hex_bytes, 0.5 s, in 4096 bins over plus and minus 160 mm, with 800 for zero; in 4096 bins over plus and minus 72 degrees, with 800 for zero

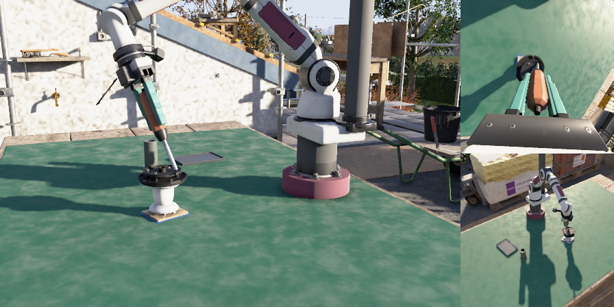R -163 190 1052, 37 90 -23, 62 -42 -66, 29. Camera 391, 0 24 97, 100 1 0

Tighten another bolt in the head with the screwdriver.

7E38127638207FE809FFF
